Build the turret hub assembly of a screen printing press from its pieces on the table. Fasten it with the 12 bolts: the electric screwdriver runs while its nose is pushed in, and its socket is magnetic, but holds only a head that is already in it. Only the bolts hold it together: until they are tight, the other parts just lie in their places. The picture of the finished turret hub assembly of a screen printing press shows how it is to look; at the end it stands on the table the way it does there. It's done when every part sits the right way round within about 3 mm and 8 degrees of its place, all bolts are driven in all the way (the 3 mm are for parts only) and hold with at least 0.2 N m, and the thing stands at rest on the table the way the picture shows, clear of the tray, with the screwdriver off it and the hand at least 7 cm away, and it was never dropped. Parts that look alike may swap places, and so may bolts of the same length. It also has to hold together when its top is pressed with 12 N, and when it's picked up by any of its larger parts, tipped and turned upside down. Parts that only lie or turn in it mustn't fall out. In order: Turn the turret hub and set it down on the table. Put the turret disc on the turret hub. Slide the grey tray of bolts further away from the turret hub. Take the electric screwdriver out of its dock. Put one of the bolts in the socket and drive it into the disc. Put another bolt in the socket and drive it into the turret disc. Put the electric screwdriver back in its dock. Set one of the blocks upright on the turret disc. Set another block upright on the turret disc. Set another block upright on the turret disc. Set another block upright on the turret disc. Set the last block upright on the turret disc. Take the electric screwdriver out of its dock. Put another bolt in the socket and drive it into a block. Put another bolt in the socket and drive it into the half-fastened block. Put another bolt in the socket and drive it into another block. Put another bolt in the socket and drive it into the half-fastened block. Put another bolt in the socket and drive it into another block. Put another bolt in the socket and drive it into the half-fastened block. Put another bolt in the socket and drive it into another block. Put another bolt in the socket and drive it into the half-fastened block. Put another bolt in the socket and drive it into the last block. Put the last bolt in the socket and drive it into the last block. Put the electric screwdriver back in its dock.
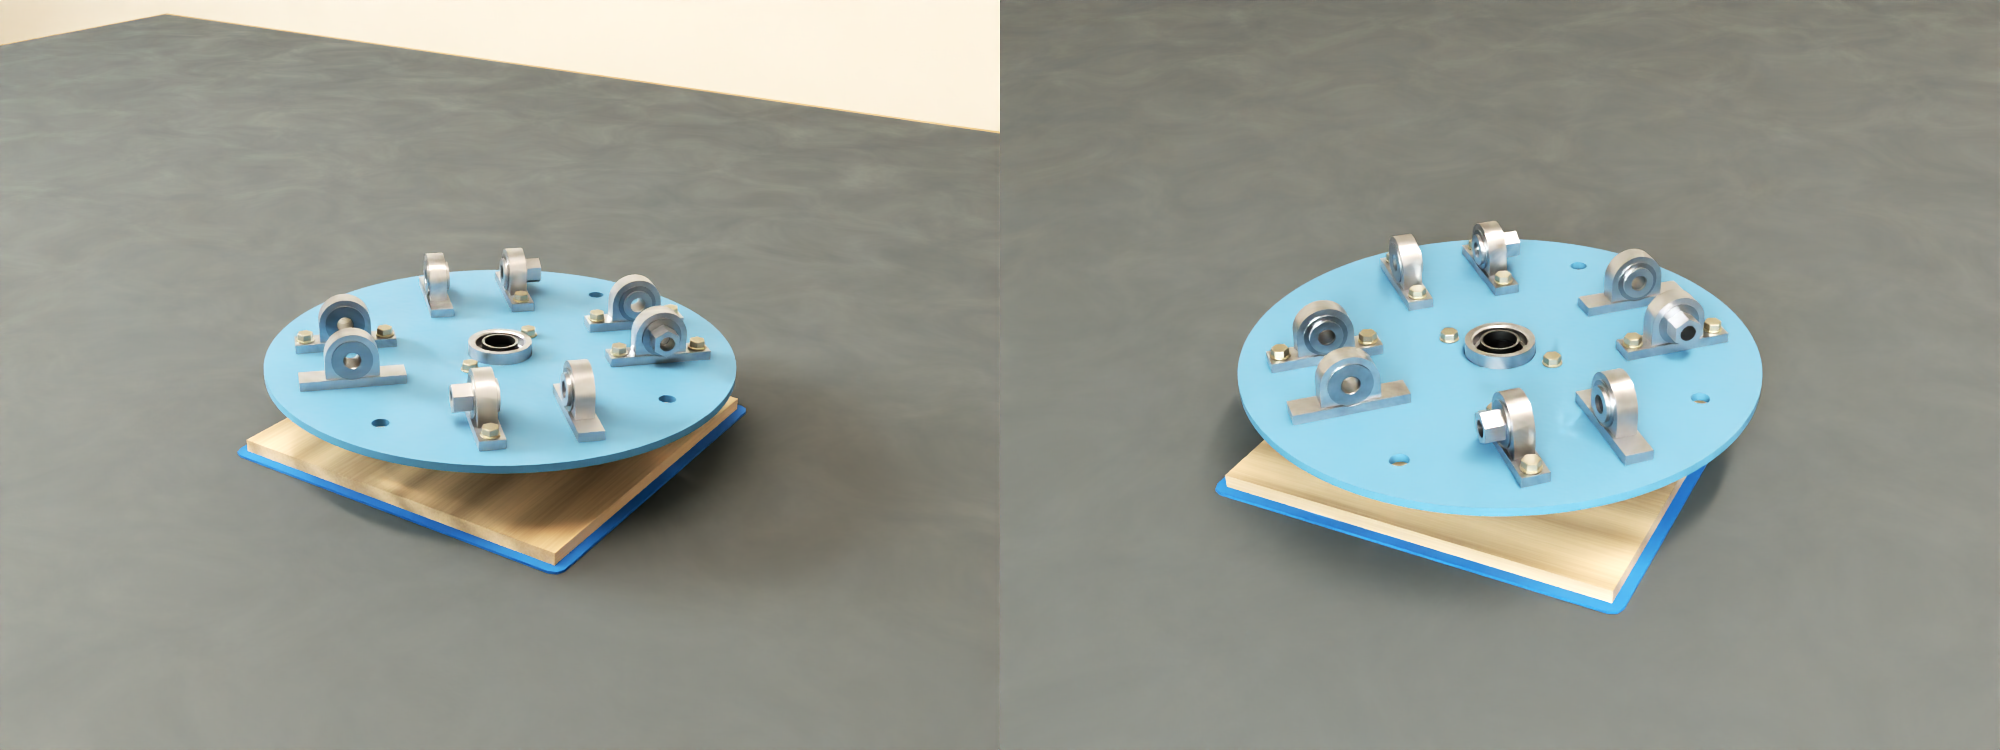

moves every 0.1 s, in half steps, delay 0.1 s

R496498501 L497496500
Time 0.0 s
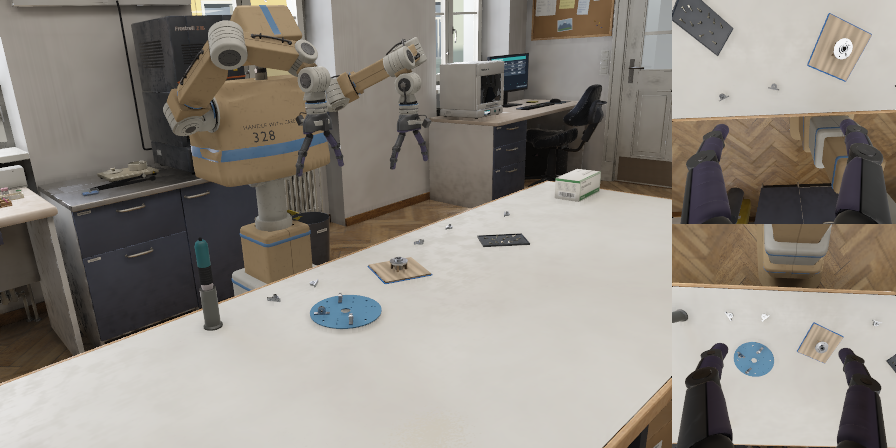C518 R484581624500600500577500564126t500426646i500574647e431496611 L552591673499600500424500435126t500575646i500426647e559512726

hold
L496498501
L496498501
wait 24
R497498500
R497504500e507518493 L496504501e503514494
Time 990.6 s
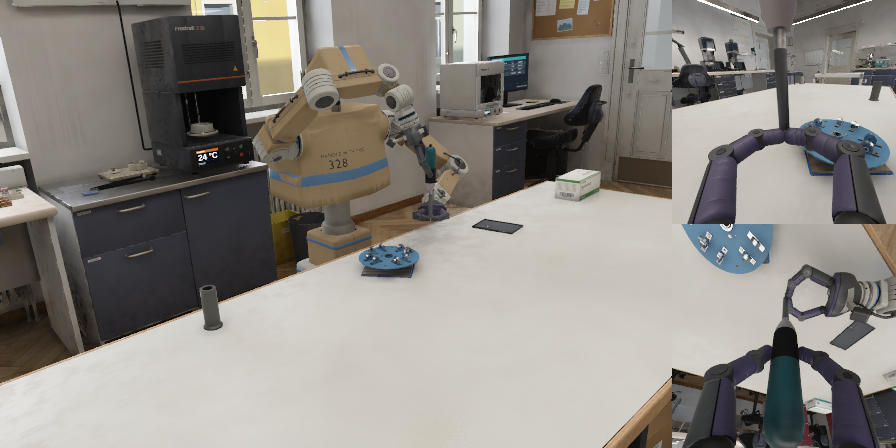C518 R565596653536593493523499597024t500481645i500521645e485530649 L564633653479500402402498521000t500507629i500494630e604622770

R497496500499456499500
R497496500499454499500 Lt500493497i500513491
R496496498500454500500 Lt500496498i500509493
R496496498500456500500 Lt500497499i500507495
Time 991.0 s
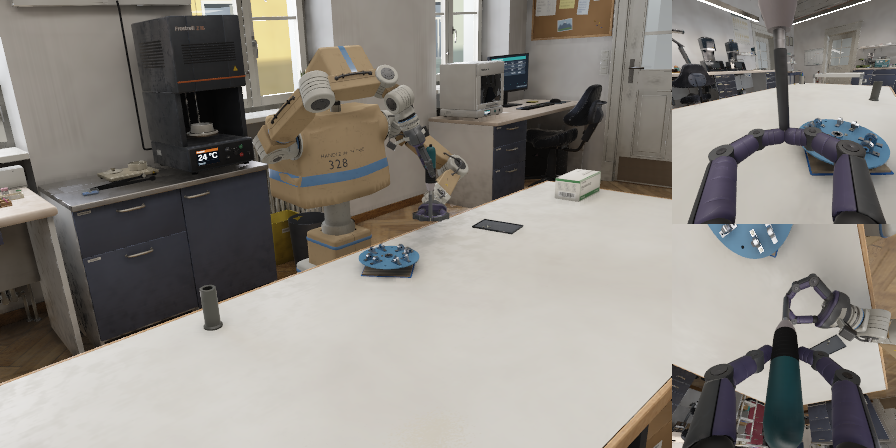C518 R565596653537593505489499599024t500481645i500521645e483531646 L564633653479500402402498521000t500507630i500495630e604622770

R497494500500456500500
R497494500500454500500 Li500509494
R497496500500454500500 Lt500496498i500509493
R497496500499456499500 Li500510493
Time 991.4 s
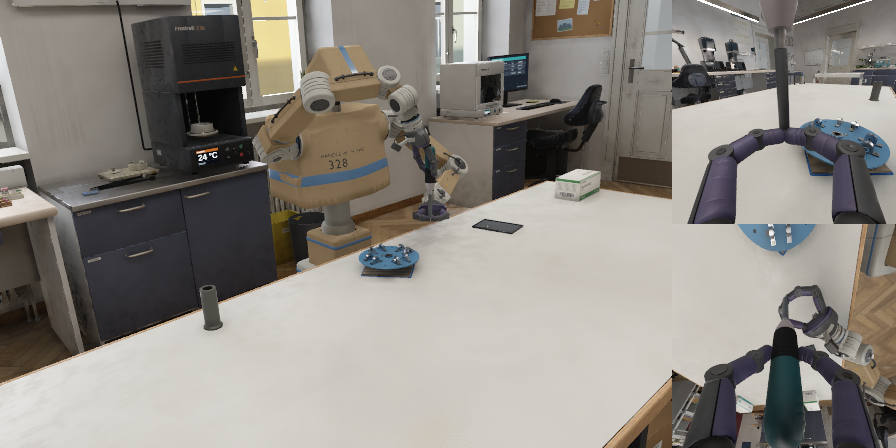C518 R565596653533593517456499590024t500481645i500521646e484532646 L564633653479500402402498521000t500507630i500494631e604622770

R497496500499468499500 Lt500495497i500511492
R497494500501484499500 Lt500494497
Li500512491
Lt500493496i500513490
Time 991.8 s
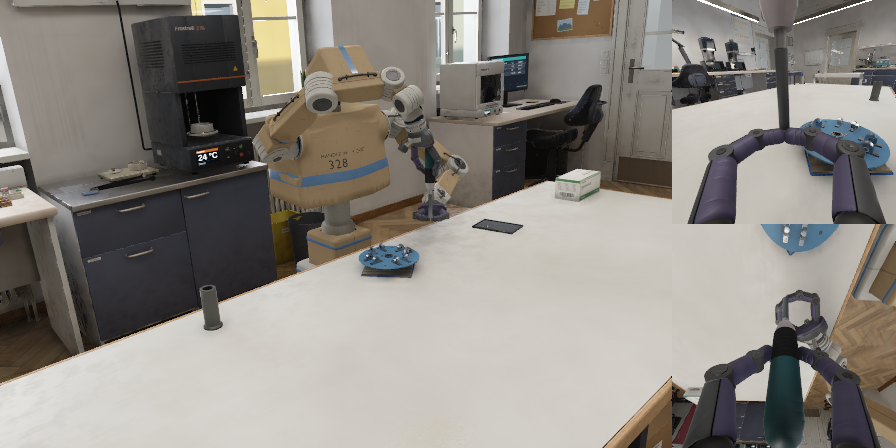C518 R565596653528593524436499577024t500481645i500521646e486532648 L564633653479500402402498521000t500507630i500494631e604622770

Li500514490
Li500514489
Lt500495497i500512491
Lt500496498i500509493
Lt500498499i500507495
L497502500t500499500i500506496
L497504500i500505497
L497506500t500499500i500504497
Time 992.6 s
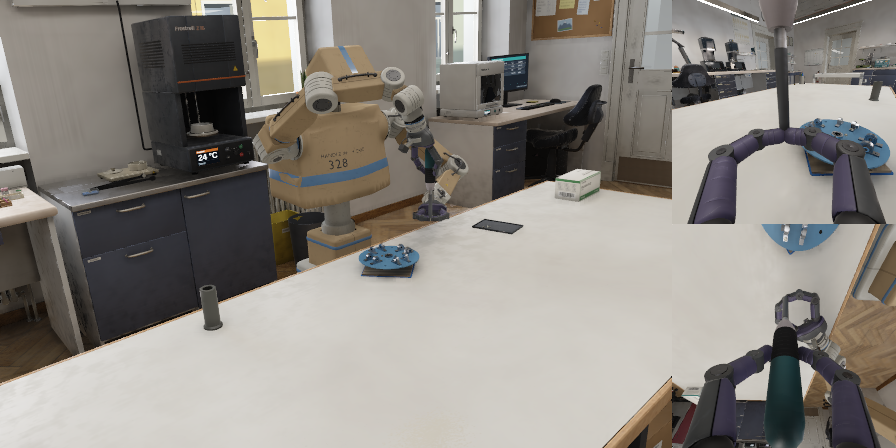C518 R565596653528593525436499577024t500481645i500521646e486532648 L564634653479500402402498521000t500508630i500494631e603623770

L497506500i500503497
L499508501t500499499i500502498
L497508503
L497508500
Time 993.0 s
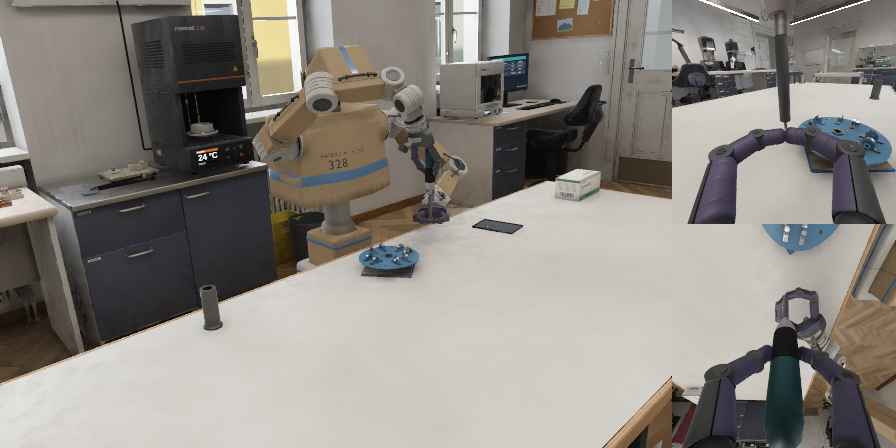C518 R565596653528593525436499577024t500481645i500521646e486532648 L564635653479500402402498521000t500507630i500495629e603623770

L497510500i500500501
L497508500
L496504501
hold
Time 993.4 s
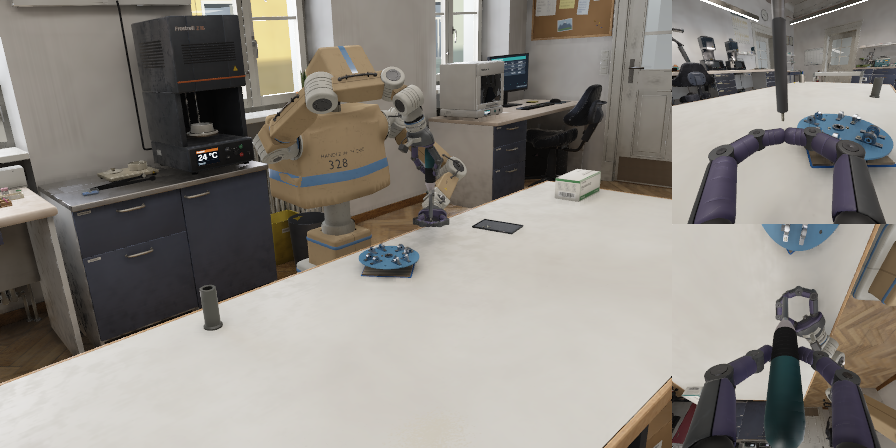C518 R565596653528593525436499577024t500481645i500521646e486532648 L564638653479500402402498521000t500507630i500495630e602624770

L499498501
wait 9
L497498500
hold
hold
hold
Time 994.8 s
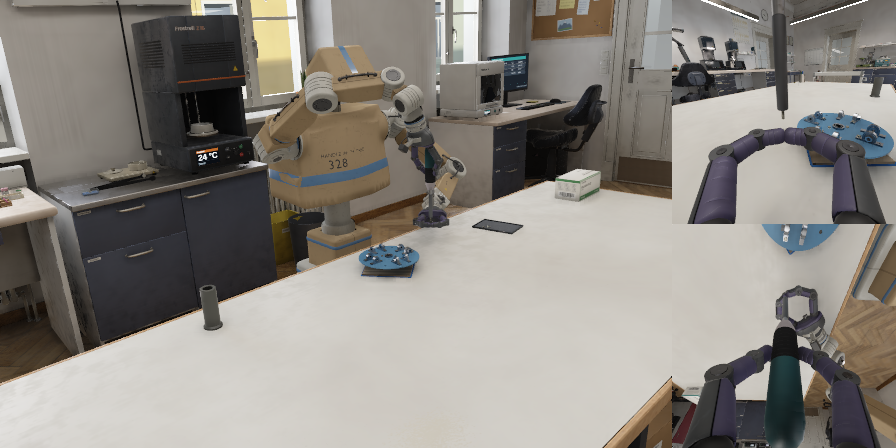C518 R565596653528593525436499577024t500481645i500521646e486532648 L564638653479500402402498521000t500507630i500495630e602624770

R493496501 L497496506
R477496499500504500500 L498494524t500505501i500494501
R456496497500510500500 L493490539500504500500t500515502i500483501
R432502495500516500500e434490452 L462476535500508500500t500521501i500477500
R418512494500520500500 L427460518499512499500t500518499i500481499
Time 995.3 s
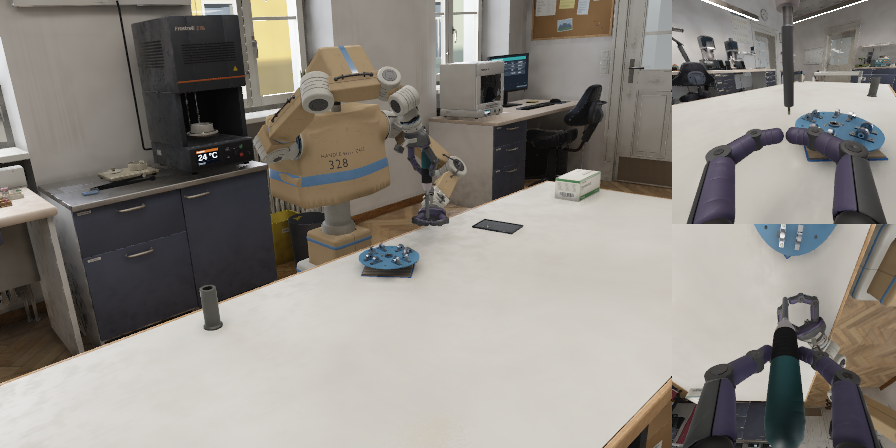C518 R561596653529593523439499579024t500481645i500521646e482531644 L564638658478500402402498522007t500513631i500489631e603624774

R408518492500522500500 L408452509499516499500
R408518492501520501500 L404454505500518500500e496502466
R414516495501520501500 L409458505500516500500t500501500i500498500
R418516497501520501500 L416464507499516499500
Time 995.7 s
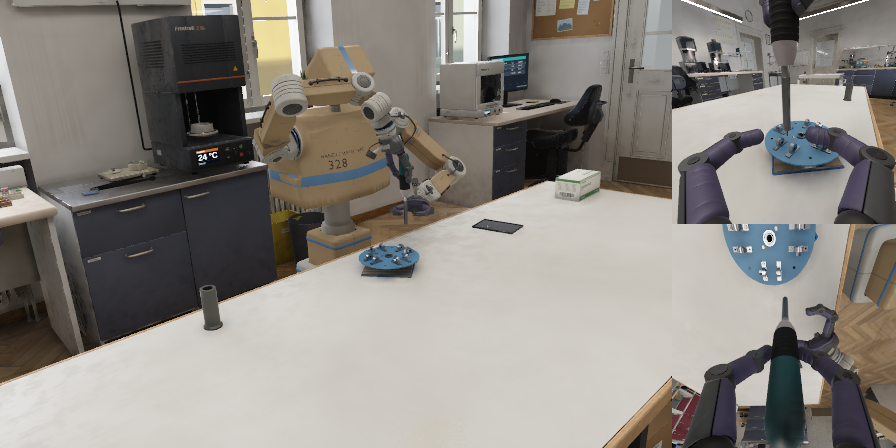C518 R543600651533593518452500588024t500481645i500521646e463532632 L546629660468500405405499532044t500531630i500471630e602624771

R424514497501516501500 L426466506499514499500
R438512498501512501500 L442470502500510500500
R456518500501510501500 L456478491500506500500
R472524502501506501500e481510491 L470486482500504500500
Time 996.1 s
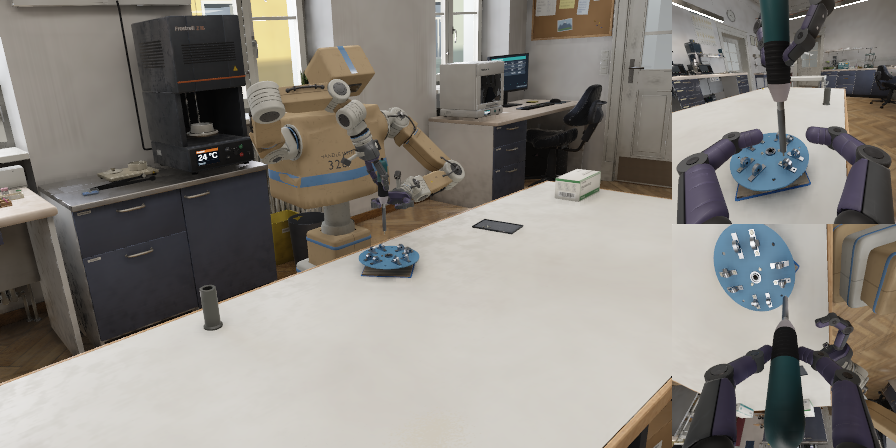C518 R528604650535592514464499593024t500481645i500521646e449535626 L530622661460500408408499540044t500531630i500470630e599626764

R486528502 L484494480
R494528503 L492498486
R500524503 L497498494
R500514503
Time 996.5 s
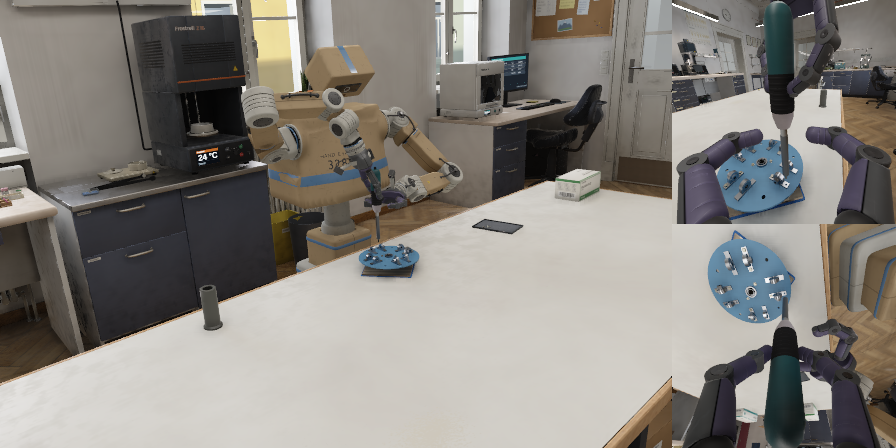C518 R524611649535593514466498594024t500481645i500521646e446538624 L526621657458500409409499542044t500531630i500470630e596627759

R500506503
hold
hold
hold
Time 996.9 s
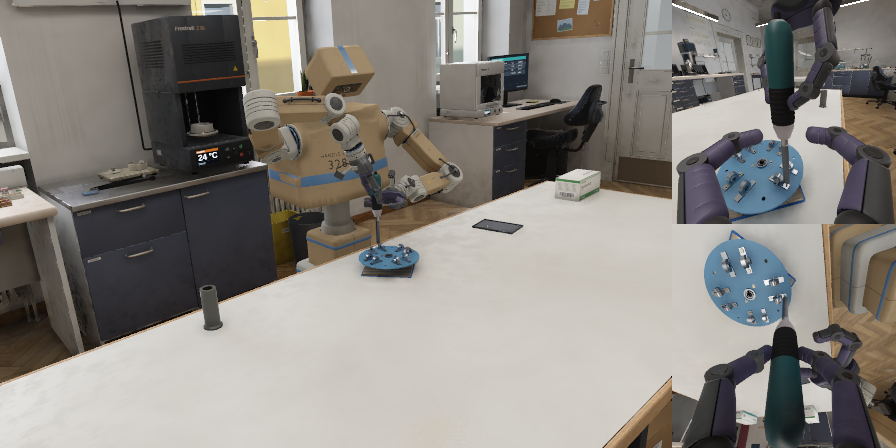C518 R524614649535593514466498594024t500481645i500521646e447539624 L526621656458500409409499542044t500531630i500470630e596627758

hold
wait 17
R500496503499500501500
R501498504
R503498503499500501500
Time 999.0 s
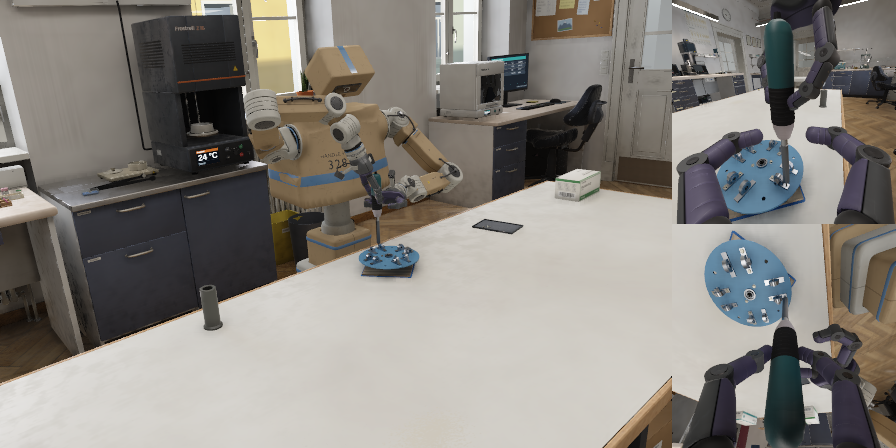C518 R524614649534593514466499594024t500481645i500521646e447539624 L526621656458500409409499542044t500531630i500470630e596627758

hold
hold
R497496503
hold
hold
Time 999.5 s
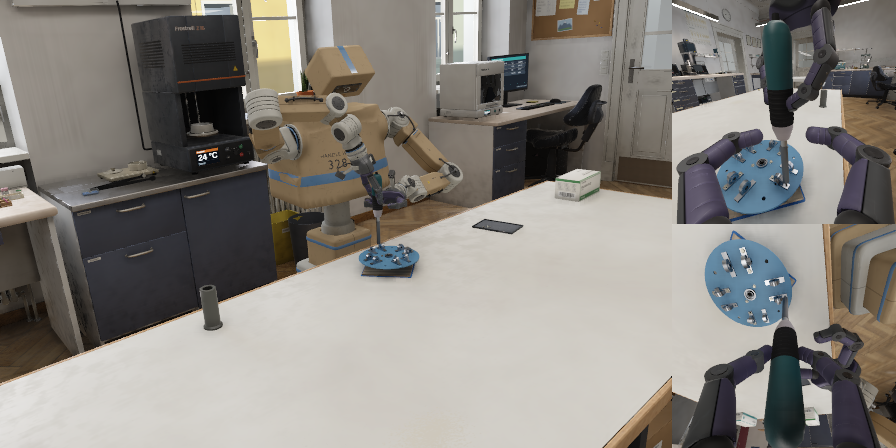C518 R524614649534593513466499594024t500481645i500521646e448539624 L526621657458500409409499542044t500531630i500470630e596627758

hold
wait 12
R499498501
R497502503
R498506504
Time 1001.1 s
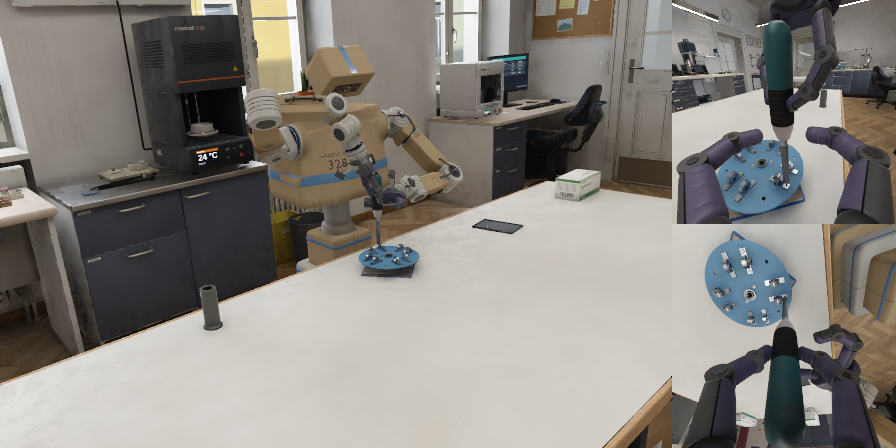C518 R524614649534593513466499594024t500481645i500521646e448539624 L526621657458500409409499542044t500531630i500470630e596627758

hold
hold
R497496503
hold
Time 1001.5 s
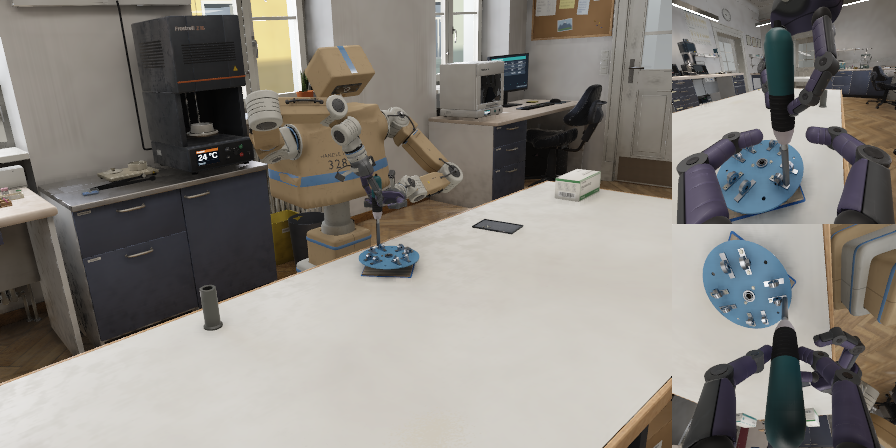C518 R524615650534593513466499594024t500481645i500521646e448539623 L526621656458500409409499542044t500531630i500470630e596627758

hold
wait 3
L496498496
L491498484e497496476
L485496475
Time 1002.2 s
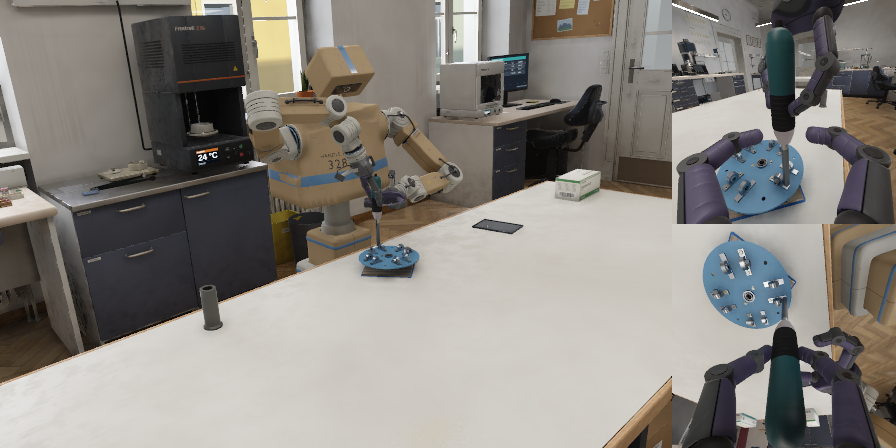C518 R524615650534593513466499594024t500481645i500521646e448539623 L525621656458500409409499542044t500531630i500470630e596627758

Ri500459477 L484498471
L487498474
L491498484
R500496503 L495496491
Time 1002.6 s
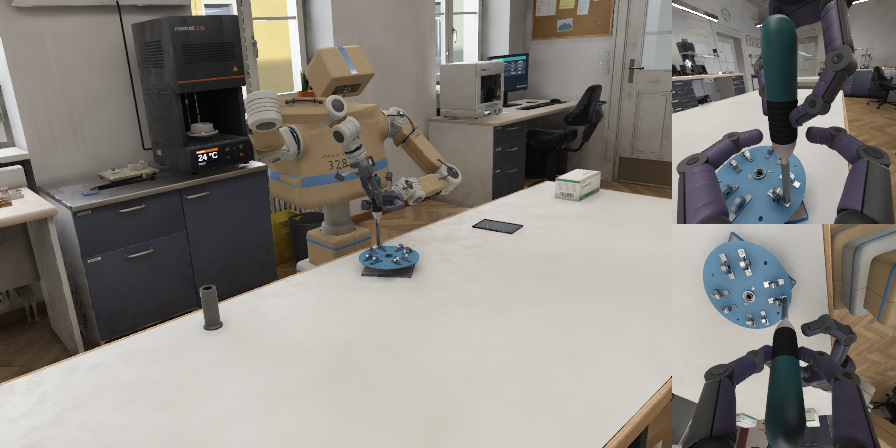C518 R524616650534593513466499594024t500481645i500521646e448540624 L523621650458500409409499542044t500531630i500470630e593627752

hold
hold
Lt500493500i500505500
hold
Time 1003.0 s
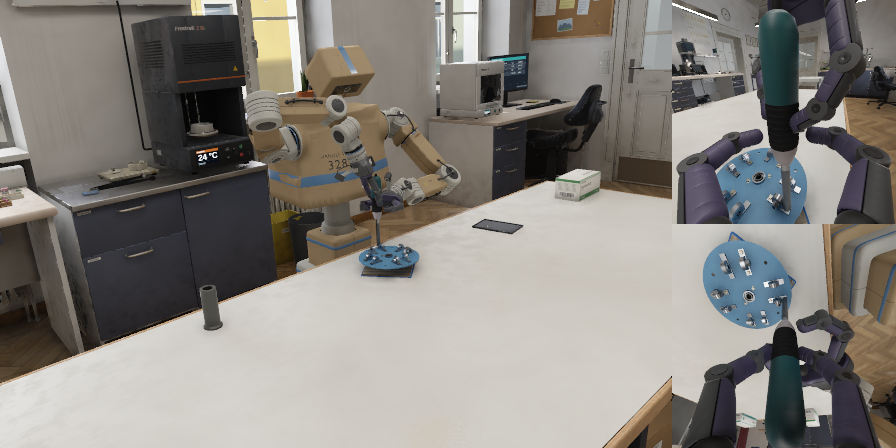C518 R524616650534593513466499594024t500481645i500521646e448540624 L522621648458500409409499542044t500531630i500470630e593627750

Li500505500
Lt500497500i500505500
Li500505500
Lt500498500i500505500
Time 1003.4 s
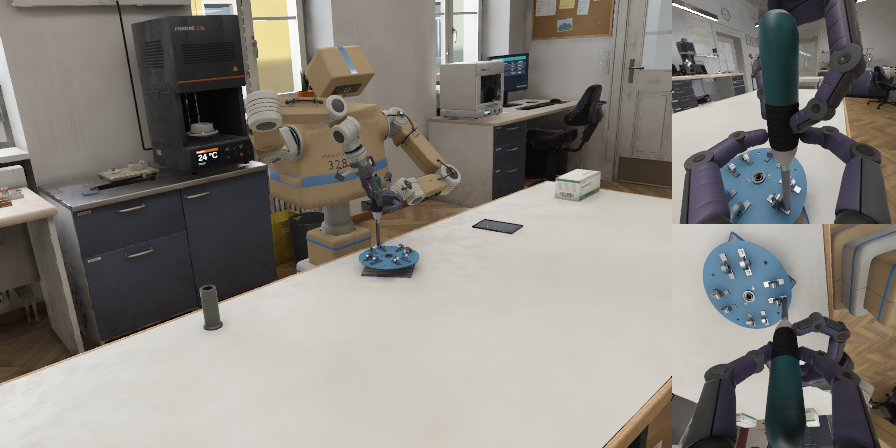C518 R524616650534593513466499594024t500481645i500521646e448540624 L522621648458500409409499542030t500524630i500477630e593627750

Lt500497500i500499500
Lt500499498i500505497
Lt500492495i500516492
Lt500486491i500525485
Lt500485492i500525485
L498498504t500483491i500526485
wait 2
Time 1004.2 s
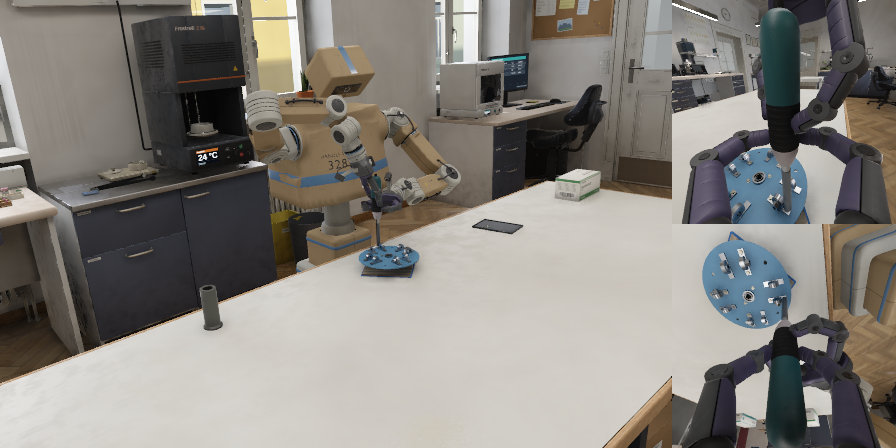C518 R524616650534593513466499594024t500481645i500521646e448540624 L522621648458500409409499542024t500521629i500480629e593627750

hold
hold
hold
hold
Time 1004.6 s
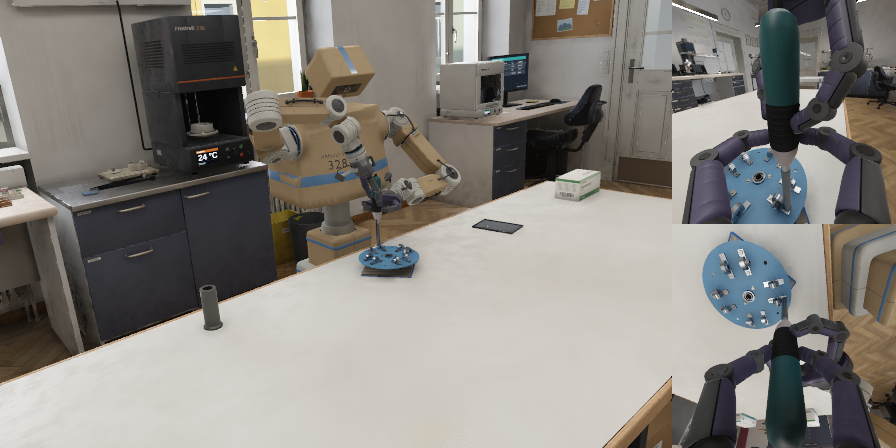C518 R524616650534593513466499594024t500481645i500521646e448540624 L522621648458500409409499542024t500521629i500480629e593627750

hold
R500498503 L498500504
R500502503 L498502504
R499502501 L498504504
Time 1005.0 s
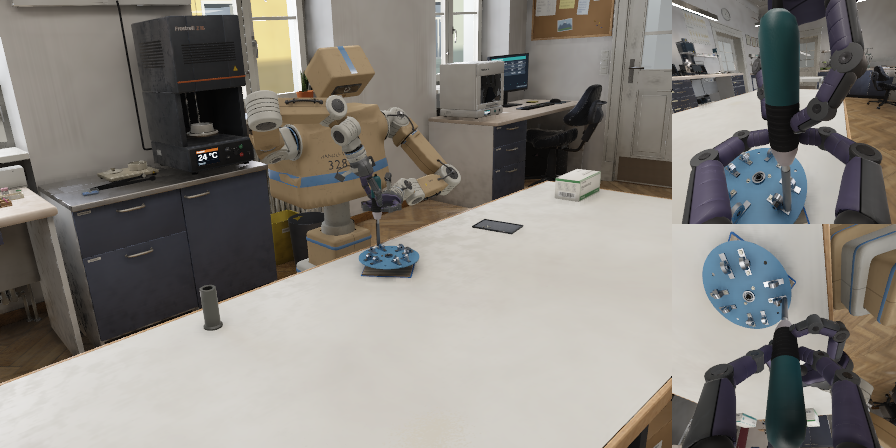C518 R524616650534593513466499594024t500481645i500521646e448540623 L522621648458500409409499542024t500521629i500480629e593627750

R499504501t500527487i500459477 L498504504
hold
hold
hold
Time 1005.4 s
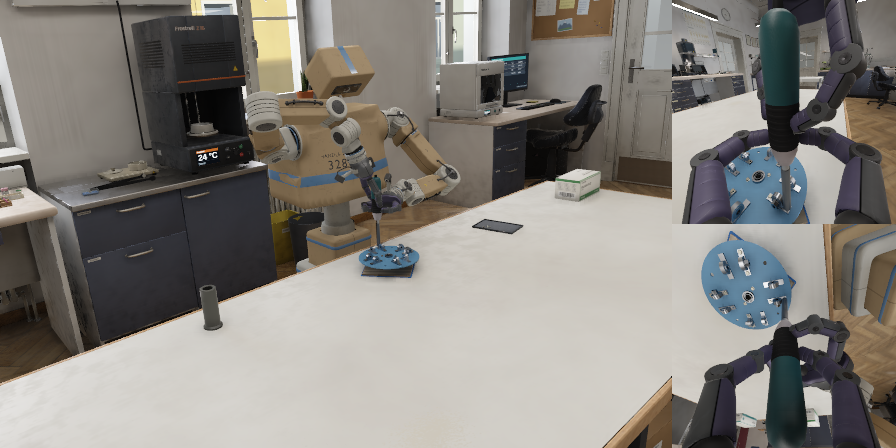C518 R524616650534593513466499594024t500481645i500522646e448540623 L522622648458500409409499542024t500521629i500480630e592627751

hold
Re506518492 Le484520515
L500502503
hold
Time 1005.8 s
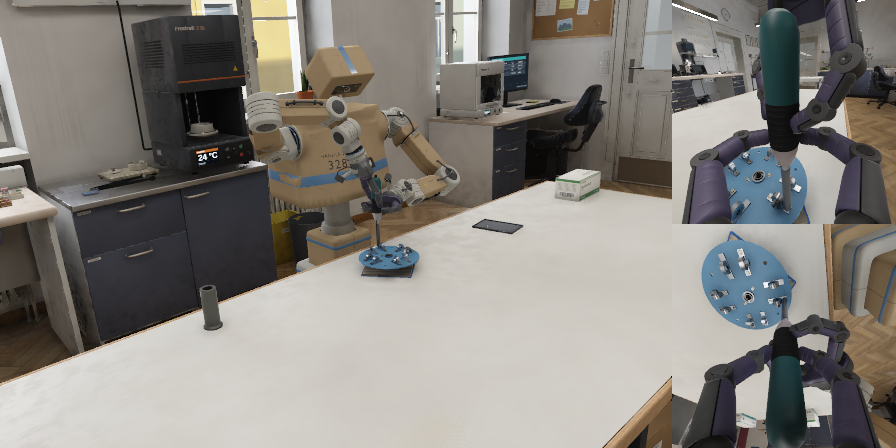C518 R524616650534593513466499594024t500481645i500521646e449541623 L522622648458500409409499542024t500521629i500480630e591629752

L500502503
R500502503
L498504504
R499500501
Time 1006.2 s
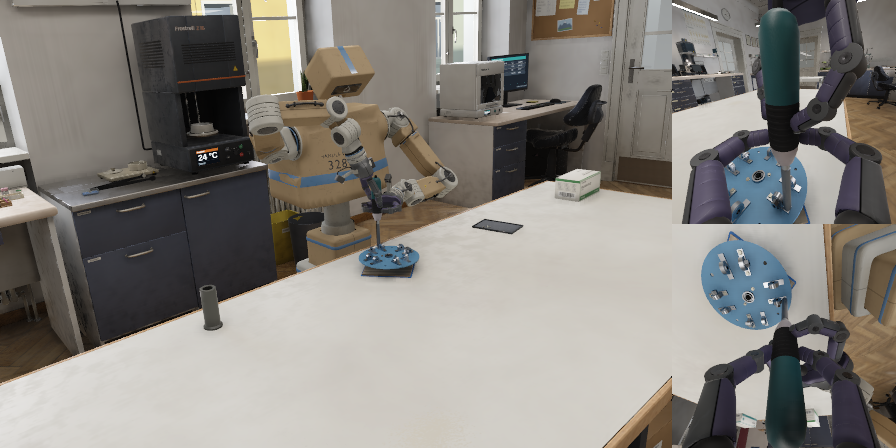C518 R524617650534593513466499594024t500481645i500521646e449542622 L522622648458500409409499542024t500521629i500480630e590630752

hold
hold
R500500503 L500502503i500526484
L500504503
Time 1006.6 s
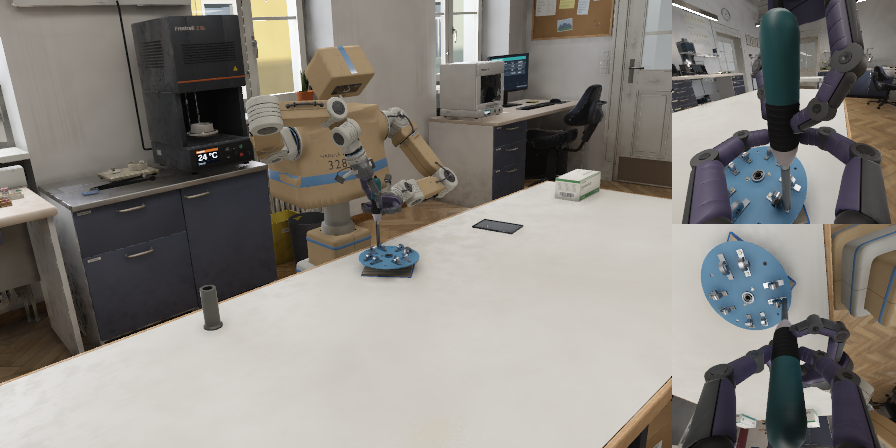C518 R524617650534593513466499594024t500481645i500521646e449542622 L522622648458500409409499542024t500521629i500480630e590630752

R500500503
hold
hold
R500500500
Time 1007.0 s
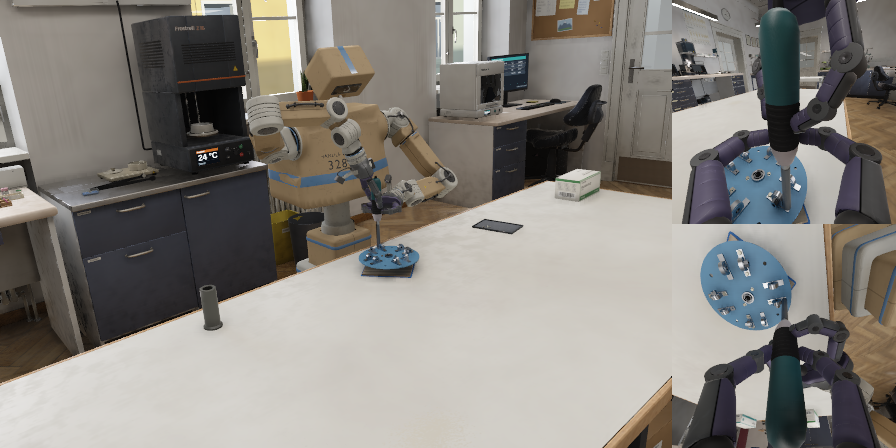C518 R524617650534593513466499594024t500481645i500521646e449543622 L522623648458500409409499542024t500521629i500480629e590630753

hold
R500500503 L498502504
R500500503 L498504504
hold
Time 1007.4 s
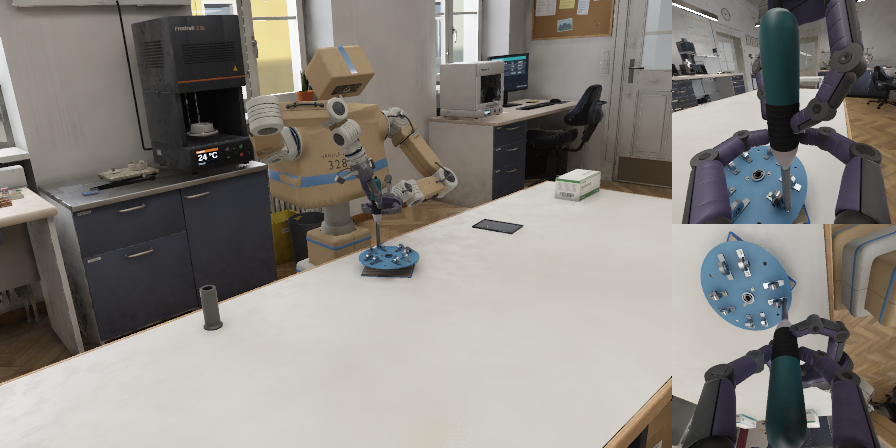C518 R524617650534593513466499594024t500481645i500521646e449543622 L522623648458500409409499542024t500521629i500480629e590630753

L500502503t500484492
hold
hold
R499500501 L498504504
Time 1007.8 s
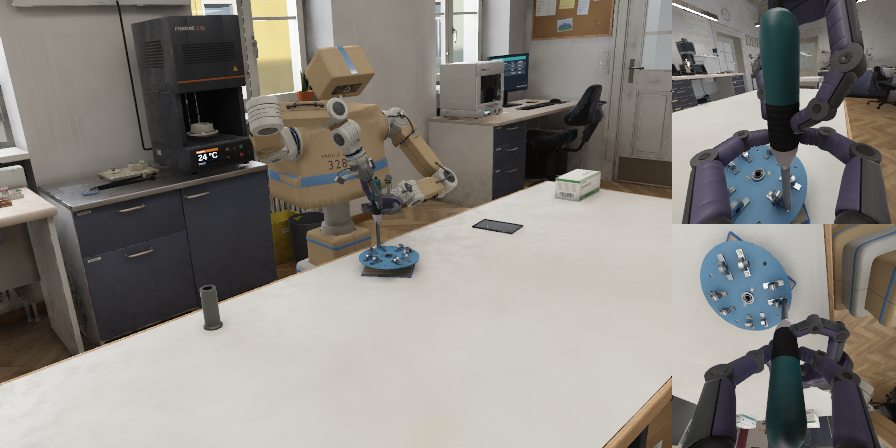C518 R524618650534593513466499594024t500481645i500521646e449543622 L522623648458500409409499542024t500521629i500480629e590630753

hold
hold
R501500501 Lt500484491
hold
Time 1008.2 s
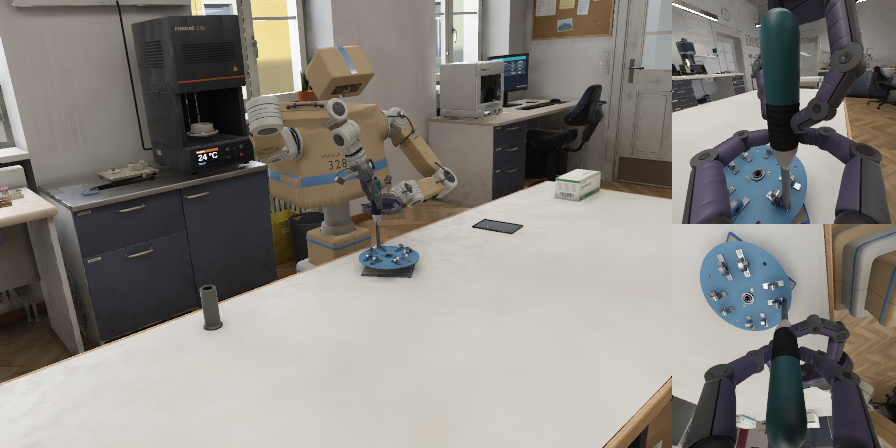C518 R524618650534593513466499594024t500481645i500521646e449543622 L522623648458500409409499542024t500521629i500480630e590630753

Li500526485
R500500503500502500500 L498502504
hold
hold
